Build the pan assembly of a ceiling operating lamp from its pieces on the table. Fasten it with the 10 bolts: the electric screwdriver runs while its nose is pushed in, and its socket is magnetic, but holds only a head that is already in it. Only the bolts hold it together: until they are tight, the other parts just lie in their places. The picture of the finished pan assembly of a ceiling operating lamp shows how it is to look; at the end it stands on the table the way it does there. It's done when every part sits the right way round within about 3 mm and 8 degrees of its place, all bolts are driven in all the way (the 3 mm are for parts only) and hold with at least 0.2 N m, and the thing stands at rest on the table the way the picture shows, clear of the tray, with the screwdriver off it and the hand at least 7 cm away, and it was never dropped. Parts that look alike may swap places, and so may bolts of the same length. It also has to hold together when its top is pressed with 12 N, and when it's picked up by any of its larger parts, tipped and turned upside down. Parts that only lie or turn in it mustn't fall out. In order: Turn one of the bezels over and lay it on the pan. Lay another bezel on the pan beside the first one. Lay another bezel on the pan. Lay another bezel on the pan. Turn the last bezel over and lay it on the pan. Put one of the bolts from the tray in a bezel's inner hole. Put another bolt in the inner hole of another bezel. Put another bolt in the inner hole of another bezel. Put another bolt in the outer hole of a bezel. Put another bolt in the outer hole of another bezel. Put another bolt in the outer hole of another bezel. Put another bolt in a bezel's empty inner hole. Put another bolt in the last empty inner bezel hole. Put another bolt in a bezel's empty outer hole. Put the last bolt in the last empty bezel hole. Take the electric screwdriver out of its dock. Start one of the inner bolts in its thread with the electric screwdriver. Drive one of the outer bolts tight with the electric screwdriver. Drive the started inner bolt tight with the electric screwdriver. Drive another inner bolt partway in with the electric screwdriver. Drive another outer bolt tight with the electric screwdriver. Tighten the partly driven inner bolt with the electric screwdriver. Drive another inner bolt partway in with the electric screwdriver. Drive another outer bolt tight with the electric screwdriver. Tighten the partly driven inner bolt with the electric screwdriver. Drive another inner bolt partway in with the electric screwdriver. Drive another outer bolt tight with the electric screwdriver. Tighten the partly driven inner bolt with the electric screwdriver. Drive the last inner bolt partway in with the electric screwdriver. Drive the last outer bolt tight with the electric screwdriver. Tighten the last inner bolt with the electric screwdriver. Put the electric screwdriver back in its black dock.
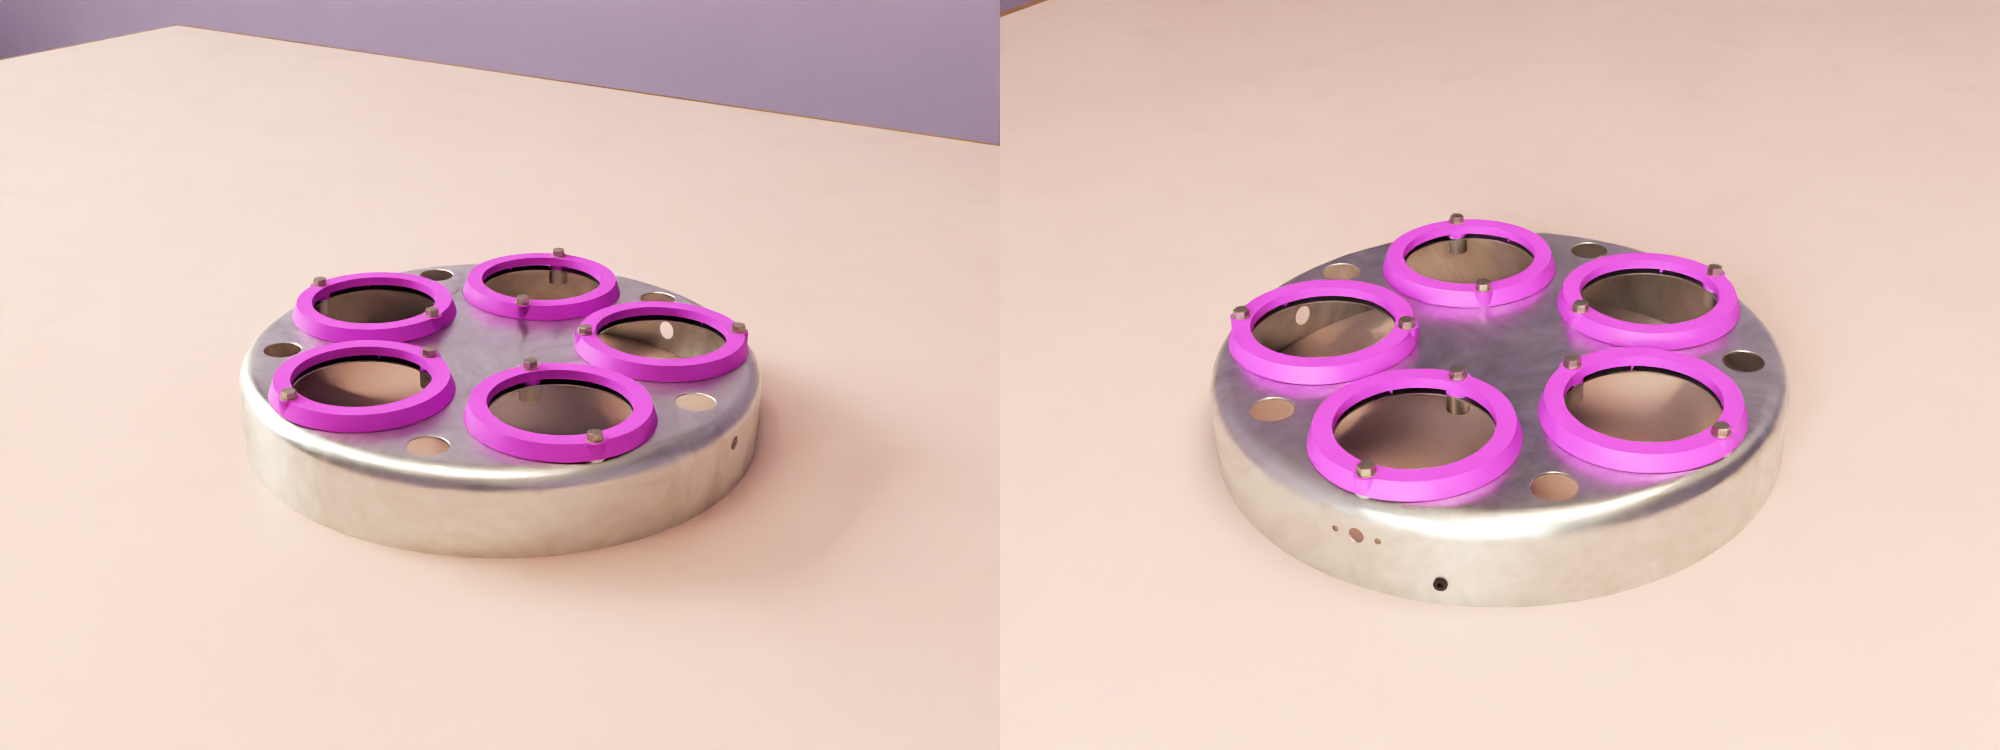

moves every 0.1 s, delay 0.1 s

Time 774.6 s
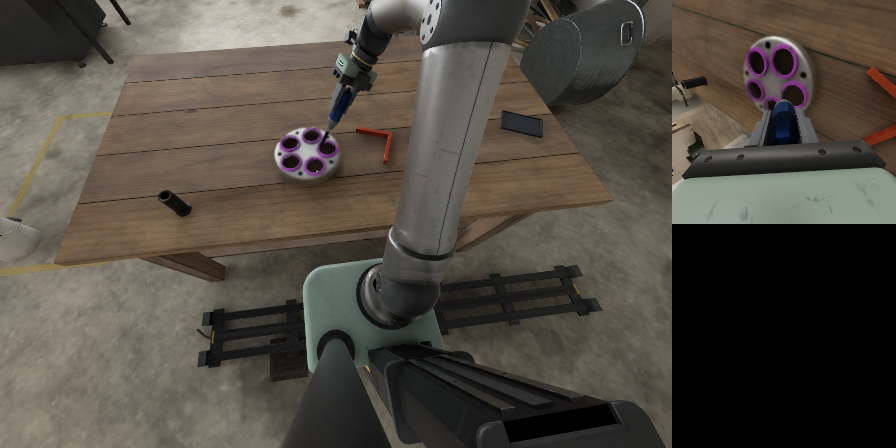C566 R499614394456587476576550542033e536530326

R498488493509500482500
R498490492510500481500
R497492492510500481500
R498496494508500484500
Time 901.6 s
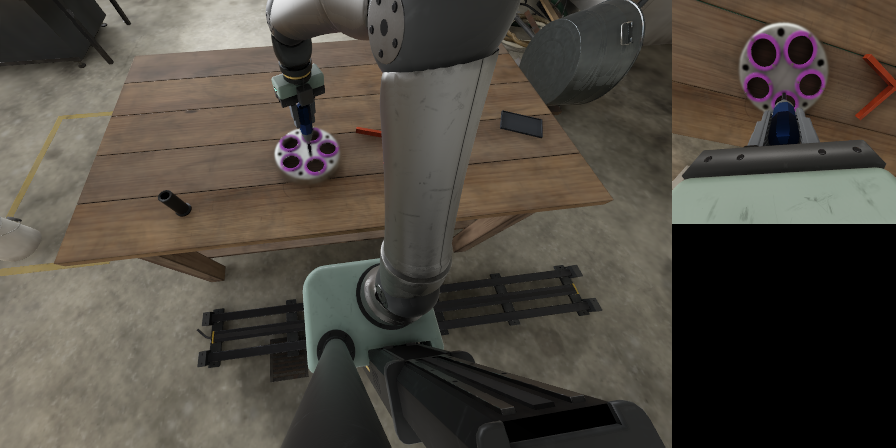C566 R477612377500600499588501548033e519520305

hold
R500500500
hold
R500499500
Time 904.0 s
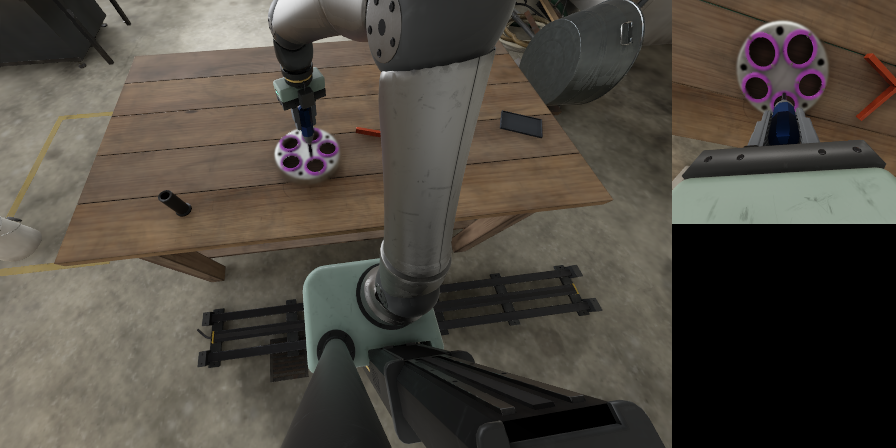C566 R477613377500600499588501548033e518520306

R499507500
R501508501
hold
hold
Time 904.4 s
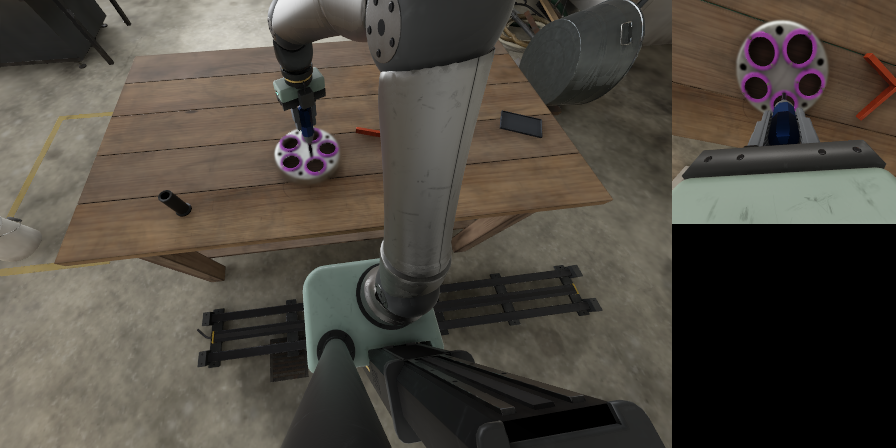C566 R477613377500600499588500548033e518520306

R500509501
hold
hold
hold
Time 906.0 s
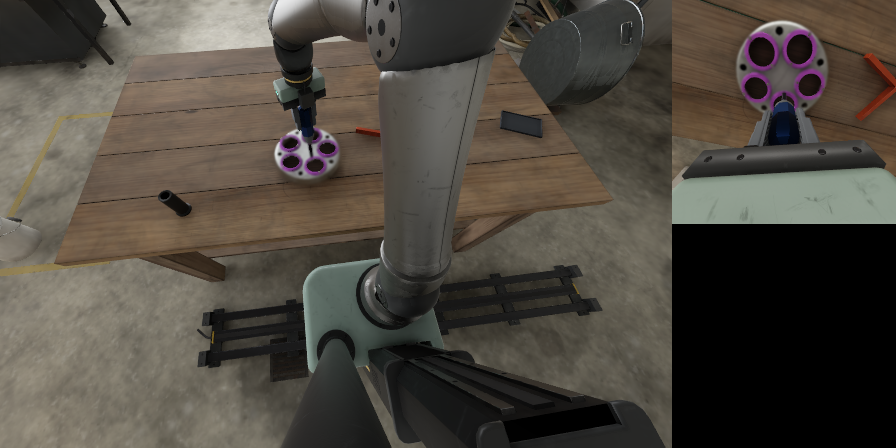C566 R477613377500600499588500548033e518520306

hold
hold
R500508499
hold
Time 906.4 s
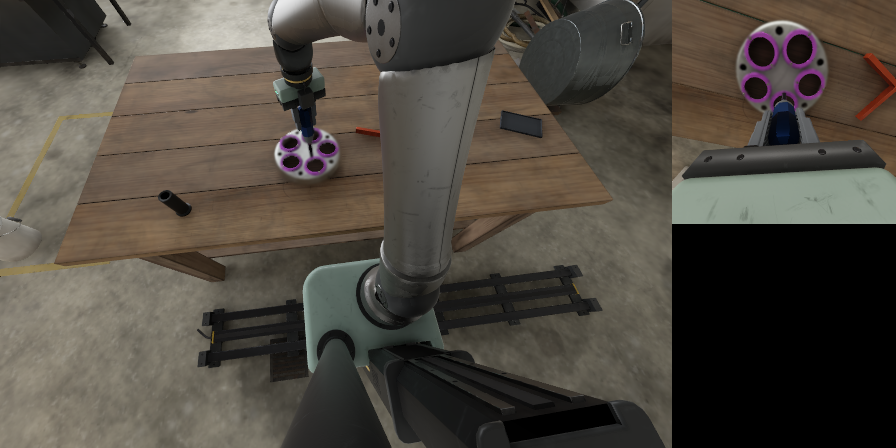C566 R477613377500600499588501548033e518520306

hold
R501509500
hold
R499509500
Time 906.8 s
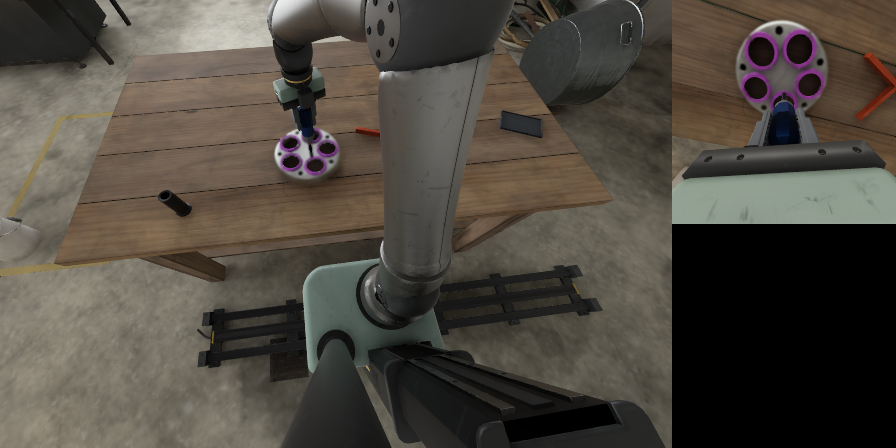C566 R477613377500600499588500548033e518520306

hold
hold
hold
hold
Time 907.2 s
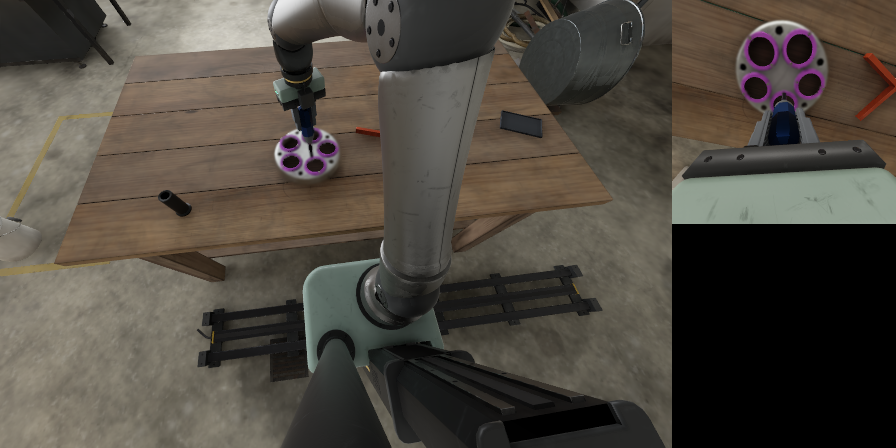C566 R477613377500600498588501548033e518520306

hold
hold
hold
hold
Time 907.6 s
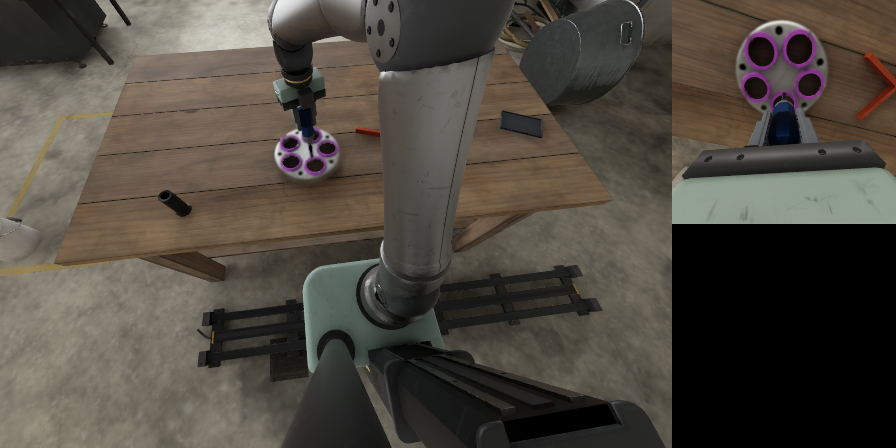C566 R477613377500600498588501548033e518520306

hold
R501510500
hold
R499509500
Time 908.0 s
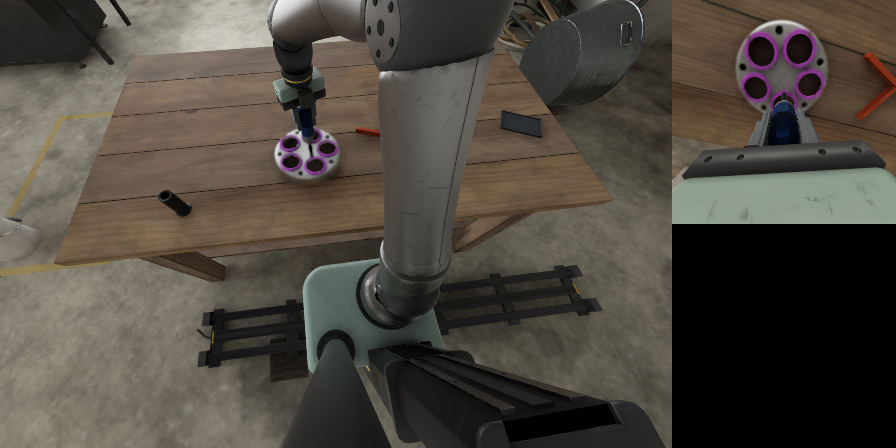C566 R477614377501600499588500548033e518520306

hold
hold
hold
hold
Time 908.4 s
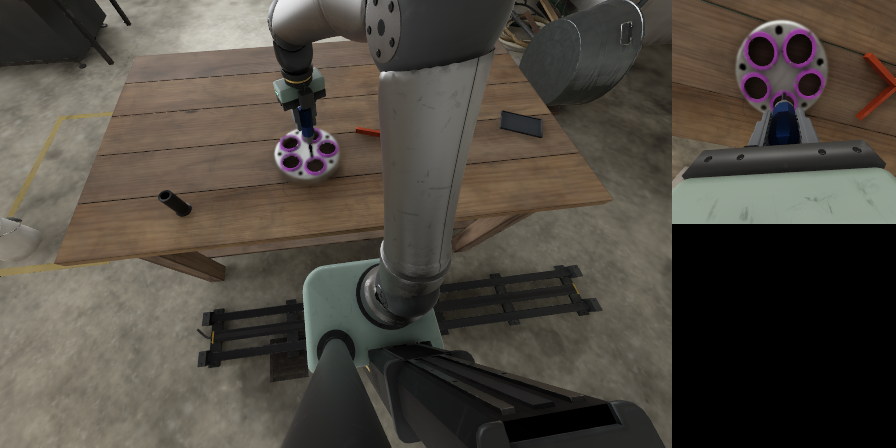C566 R477614377500600499588500548033e518520306

hold
hold
hold
hold
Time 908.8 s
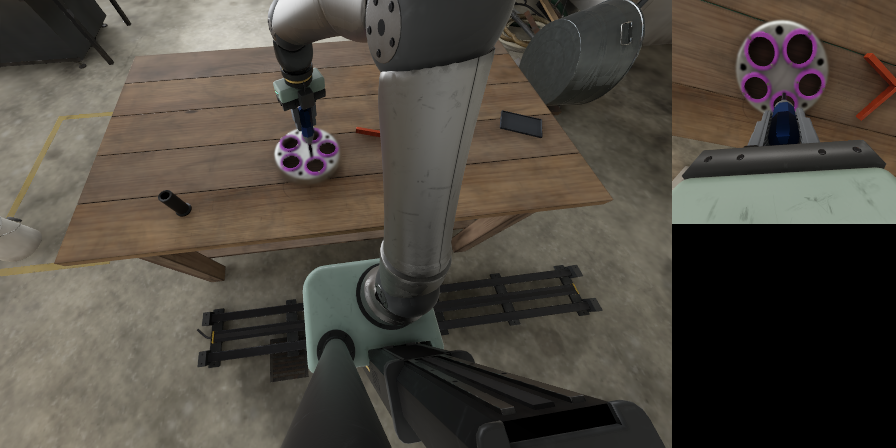C566 R477614377500600499588500548033e518520306

hold
hold
hold
hold
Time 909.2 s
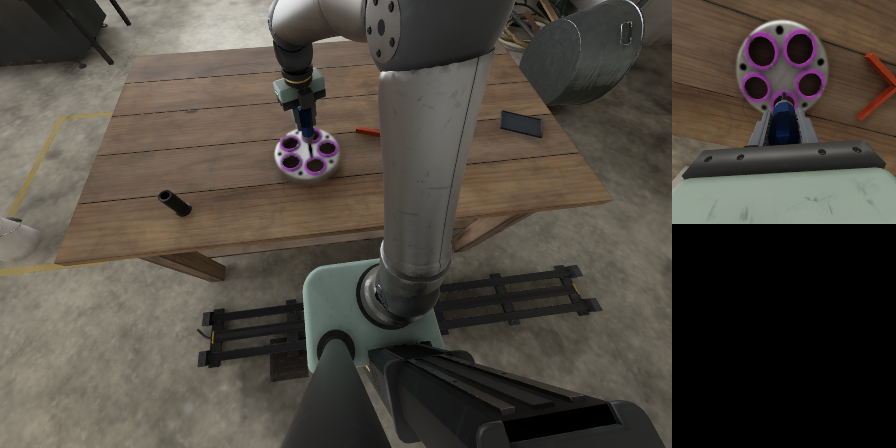C566 R477614377500600499588501548033e518520306

hold
hold
hold
hold
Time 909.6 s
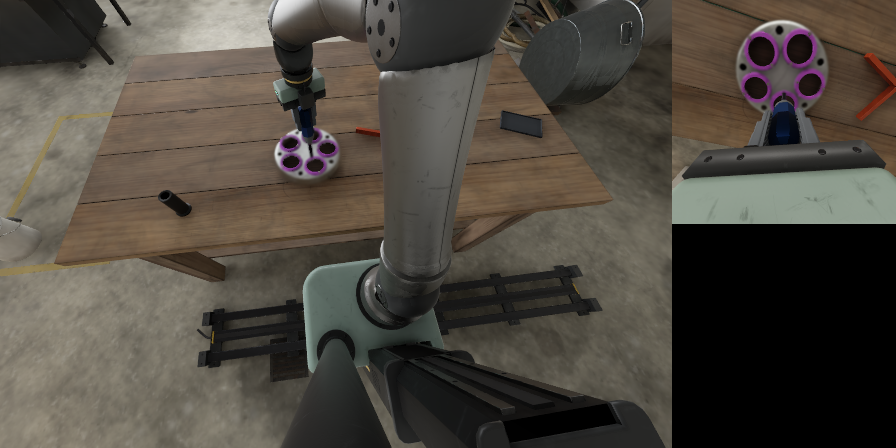C566 R477614377500600499588501548033e518520306

hold
hold
hold
hold
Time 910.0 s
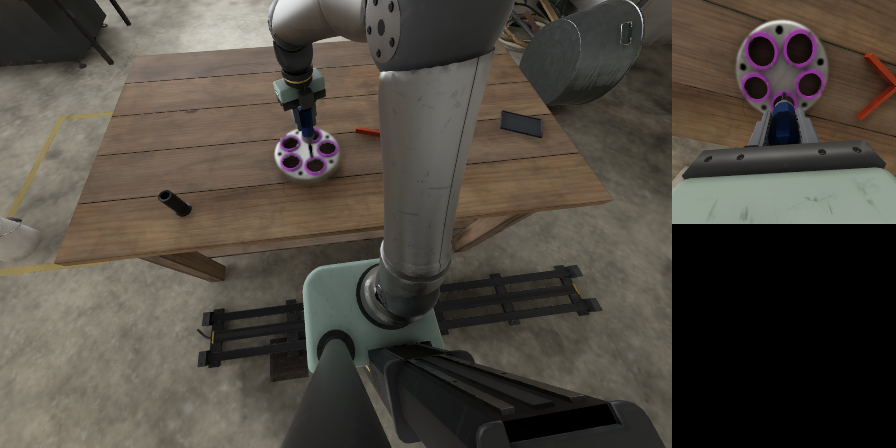C566 R477614377500600498588501548033e518520306

hold
hold
hold
R499509501
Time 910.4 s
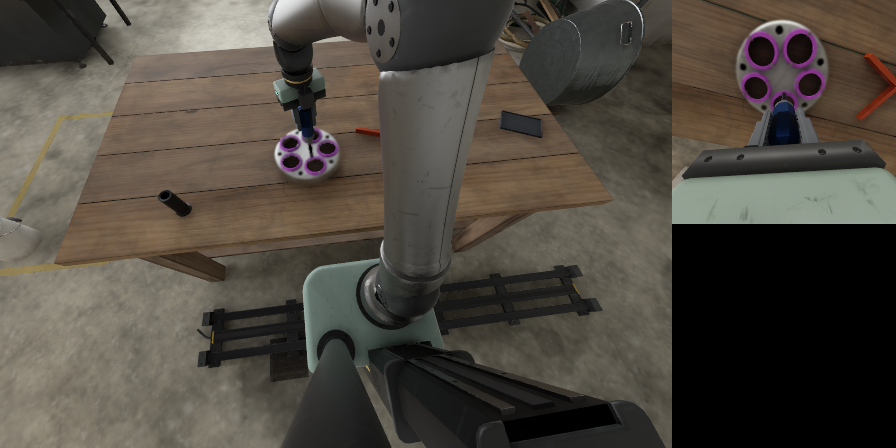C566 R477614377500600498588501548033e518520306

hold
hold
hold
R499508500
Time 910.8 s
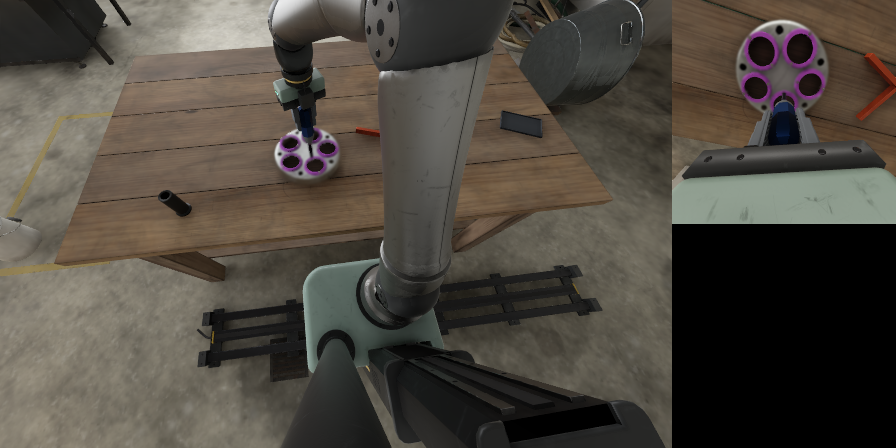C566 R477614377500600498588501548033e518520306

hold
hold
R499509499
hold
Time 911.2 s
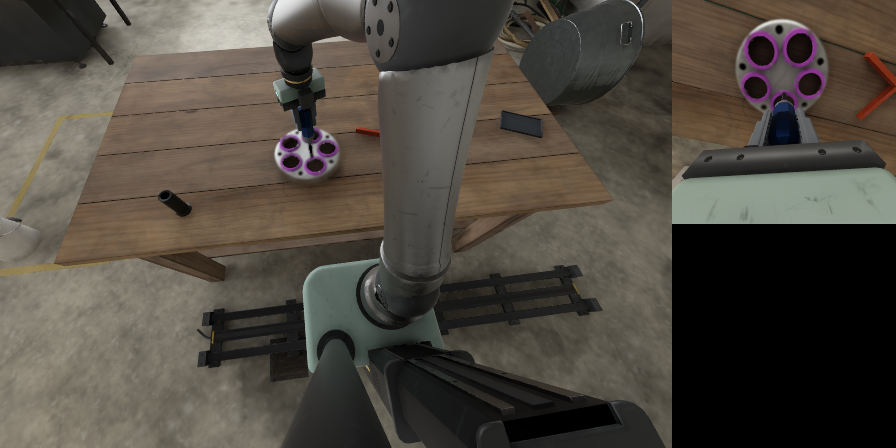C566 R477614377500600498588501548033e518520306

hold
hold
hold
hold
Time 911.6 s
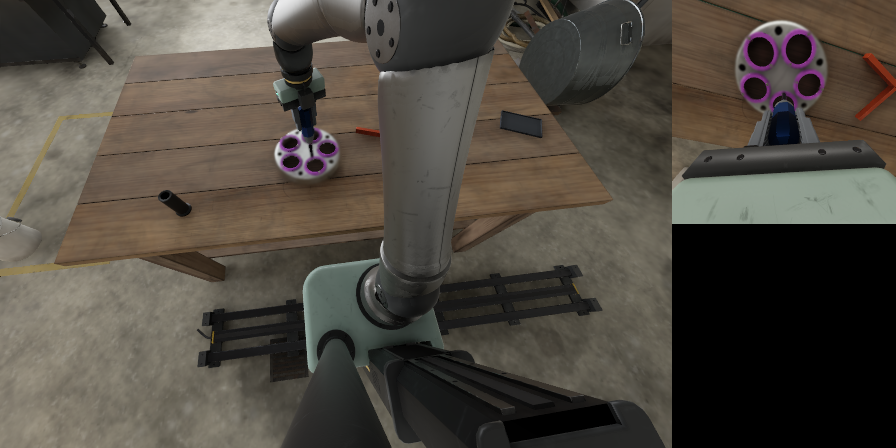C566 R477614377501600499588500548033e518520306

hold
hold
hold
R499508499
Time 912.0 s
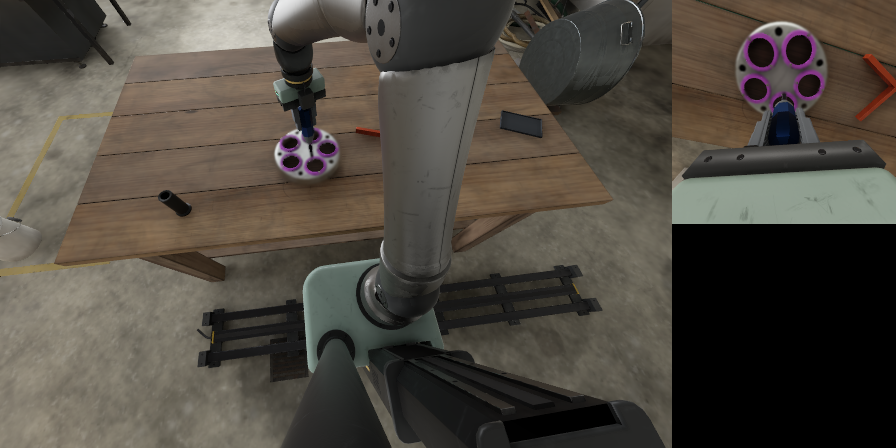C566 R477614377501600498588500548033e518520306

hold
hold
R501509499500500499500
hold
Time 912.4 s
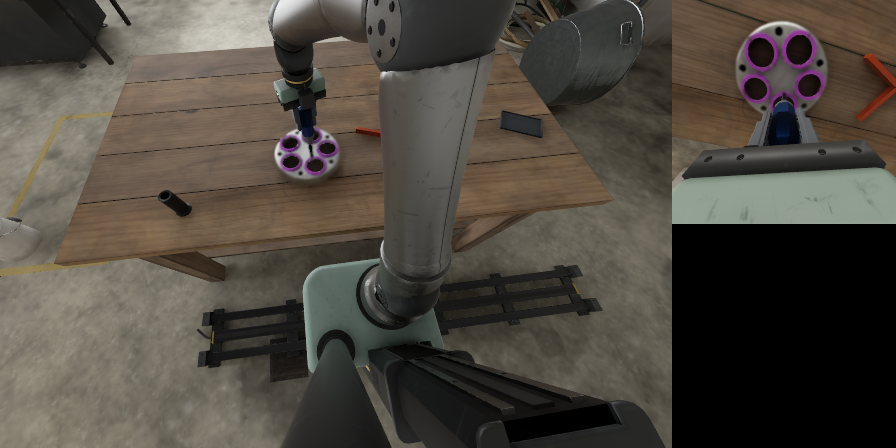C566 R477614377500600499588500548033e518520306

hold
hold
hold
hold
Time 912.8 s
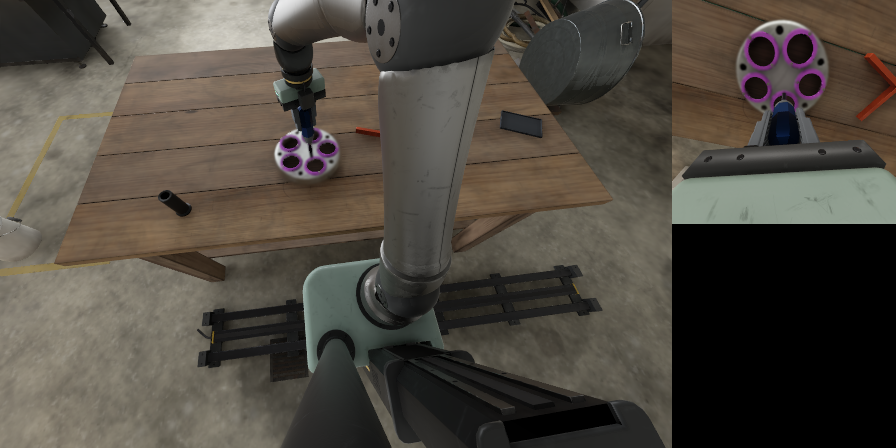C566 R477614377500600499588501548033e518520306

hold
hold
hold
hold
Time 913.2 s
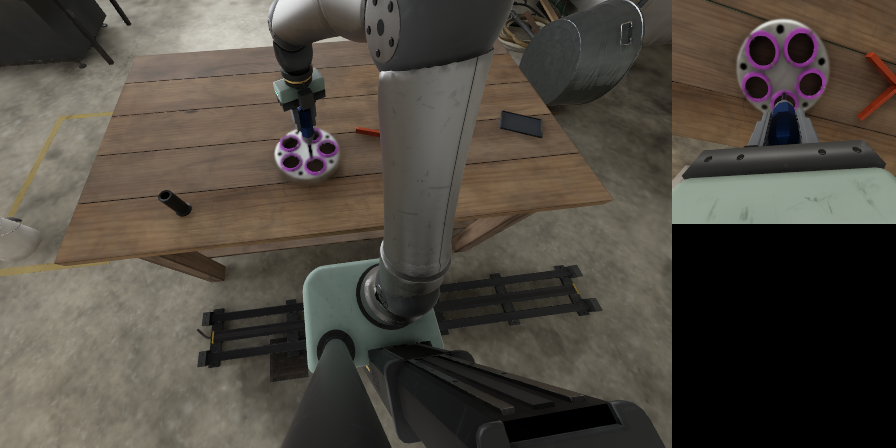C566 R477614377499600499588501548033e518520306

hold
hold
hold
hold
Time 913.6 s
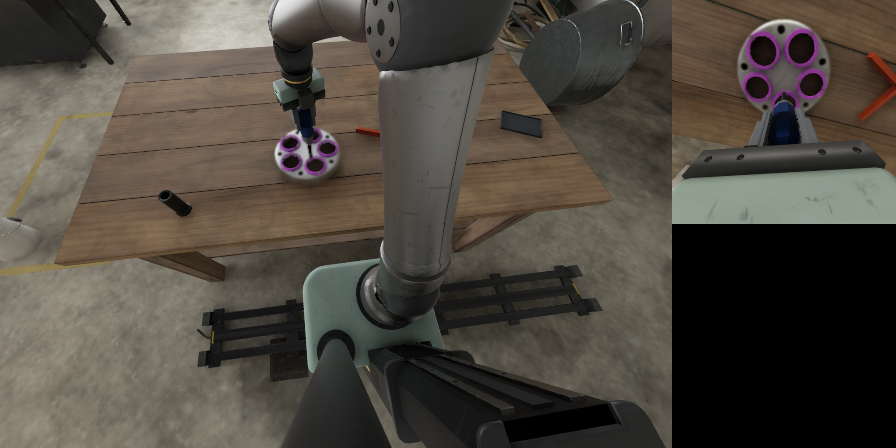C566 R477614377499600500588501548033e518520306

hold
R499510500
R500509502
hold
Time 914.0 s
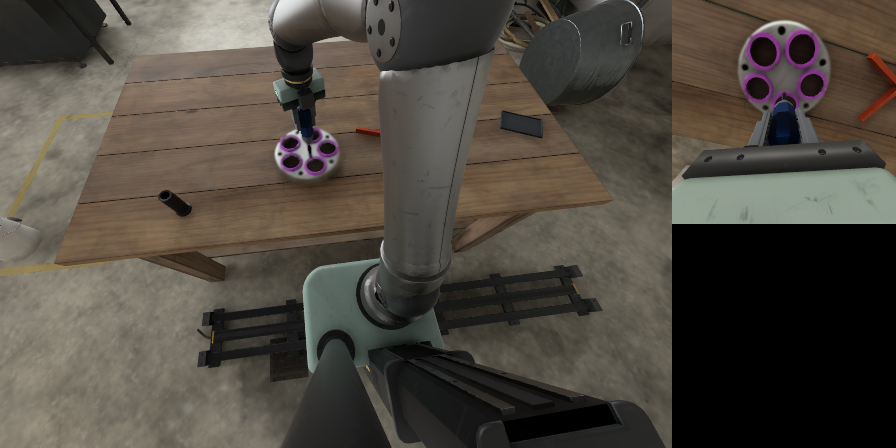C566 R477614377499600499588501548033e518520306

hold
hold
hold
hold
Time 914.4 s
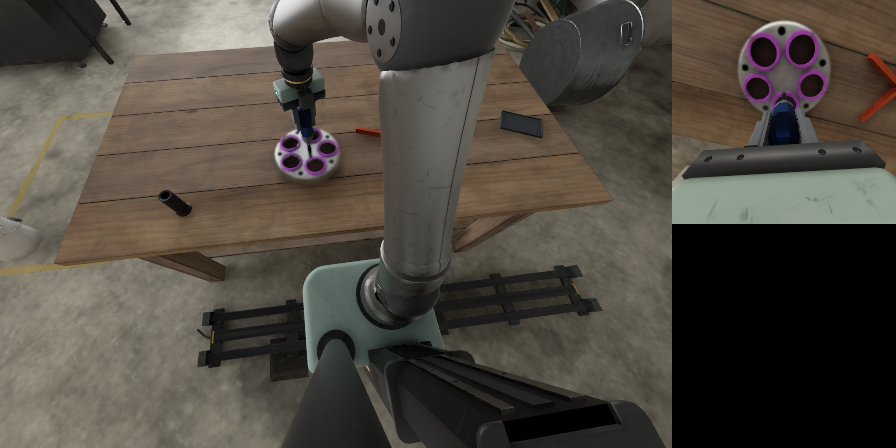C566 R477614378499600500588501548033e518520306

hold
hold
hold
R501508500
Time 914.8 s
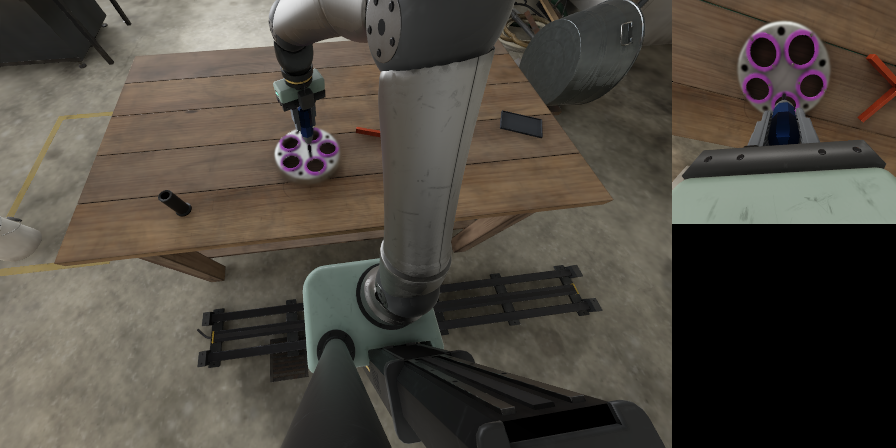C566 R477614377500600500588500548033e518520306

hold
hold
hold
hold
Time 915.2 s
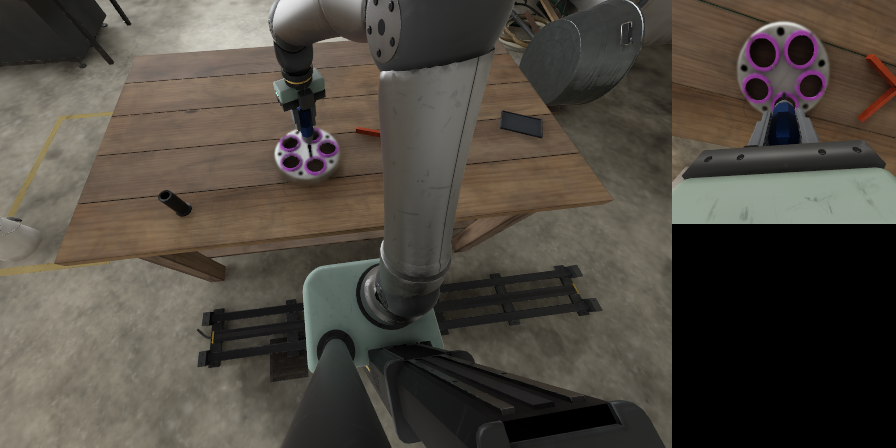C566 R477614377500600500588501548033e518520306

hold
hold
hold
hold
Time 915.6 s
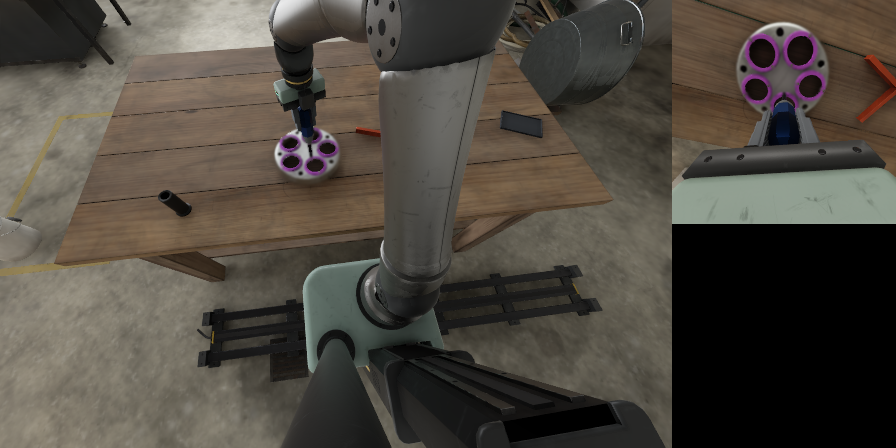C566 R477614377500600500588500548033e518520306

hold
hold
hold
R499509500
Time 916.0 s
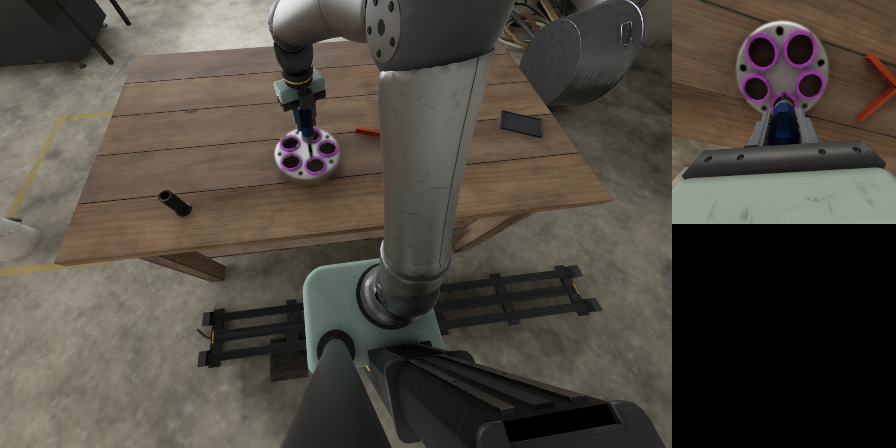C566 R477614377500600499588500548033e518520306

hold
hold
hold
hold
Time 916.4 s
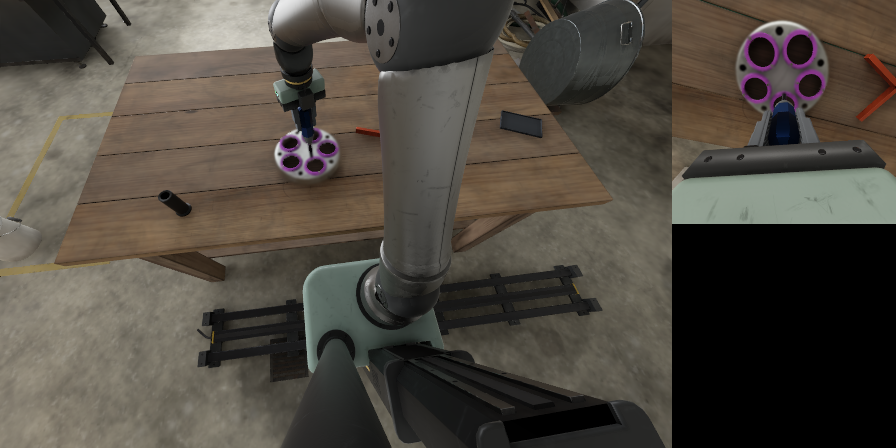C566 R477614377500600498588501548033e518520306

hold
hold
hold
hold
